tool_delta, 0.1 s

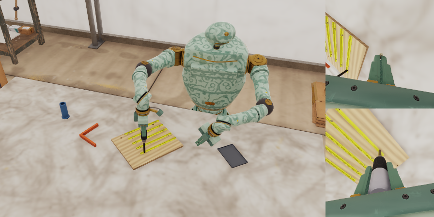R -94 1075 1195, 0 100 0, 4 0 -100, 31. L 189 1174 1215, -50 84 22, 58 51 -64, 2. Base. Camera 1240, 0 61 79, 100 0 0

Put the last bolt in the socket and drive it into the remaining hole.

R500500504500500500490 L487482514509498454499 B500500500
